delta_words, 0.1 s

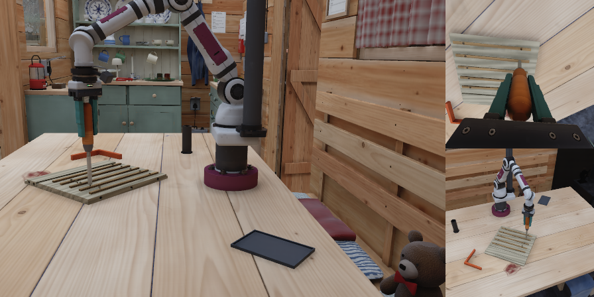R -367 210 1105, 0 100 0, -56 0 -83, 30. Camera 1149, 1 22 98, 100 -2 0

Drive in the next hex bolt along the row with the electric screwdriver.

R down 2 tipaway 0 close 30
